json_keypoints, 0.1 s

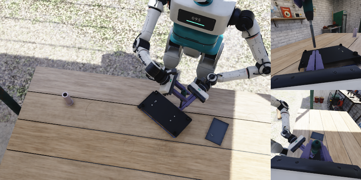R 520 96 286, -6 72 -69, 100 8 0, 31. L 514 83 102, 90 -41 -16, -42 -91 0, 2. Base. Camera 1207 166 1661, -40 -22 -89, -41 91 -4
{"right": {"points": [527.5, 9.2, 368.4, 495.0, 94.1, 286.1, 545.4, 98.1, 285.9]}, "left": {"points": [406.7, 132.5, 121.4, 509.7, 73.0, 102.2, 518.8, 92.7, 102.3]}, "base": [0.0, 0.0, 0.000]}

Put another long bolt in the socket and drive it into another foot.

{"right": {"points": [529.5, 8.1, 366.4, 502.0, 93.4, 284.1, 542.4, 96.7, 283.9]}, "left": {"points": [406.6, 132.5, 121.5, 509.9, 73.8, 102.4, 518.3, 91.9, 102.4]}}
